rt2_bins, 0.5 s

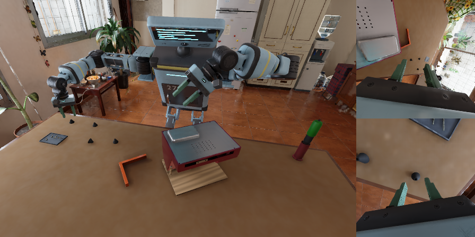R 336 -667 59, 0 0 -100, 57 -82 0, 47. L 520 56 355, 26 -66 -70, 15 -69 71, 46. Base. Camera 1099 147 649, -82 -14 -55, -19 98 3

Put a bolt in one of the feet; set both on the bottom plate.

0 128 128 127 128 128 128 147 131 119 136 78 163 162 148 128 128 128
